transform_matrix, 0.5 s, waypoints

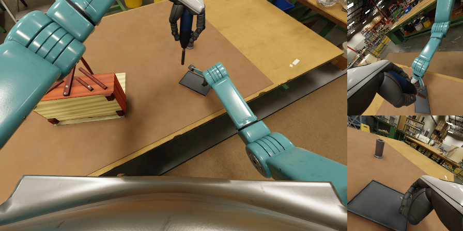R 603 -142 786, 18 22 -96, 77 -63 0, 0, tips 18 40 105, 19 53 107, 7 45 63. L 549 -30 1059, -2 0 -100, 2 100 0, 27, tips 15 -19 124, 24 -61 125, 6 -61 125. Base. Camera 129 2 1352, 46 1 -89, 2 -100 0
right matrix: 0.607 0.775 0.177 0.603 0.742 -0.632 0.222 -0.142 0.284 -0.003 -0.959 0.786; gripper: 0.000; thumb: 0.018 0.040 0.105; index: 0.019 0.053 0.107; middle: 0.007 0.045 0.063
left matrix: -1.000 0.017 -0.023 0.549 0.017 1.000 0.003 -0.030 0.023 0.003 -1.000 1.059; gripper: 0.027; thumb: 0.015 -0.019 0.124; index: 0.024 -0.061 0.125; middle: 0.006 -0.061 0.125
base: 0.000 0.000 0.000

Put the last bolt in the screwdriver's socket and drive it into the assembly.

right matrix: 0.218 0.960 0.177 0.589 0.710 -0.280 0.646 -0.104 0.669 -0.015 -0.743 0.860; thumb: 0.019 0.045 0.103; index: 0.020 0.048 0.104
left matrix: -1.000 0.017 -0.022 0.549 0.017 1.000 0.004 -0.030 0.022 0.004 -1.000 1.060; gripper: 0.012; thumb: 0.016 -0.032 0.122; index: 0.022 -0.052 0.122; middle: 0.006 -0.052 0.121
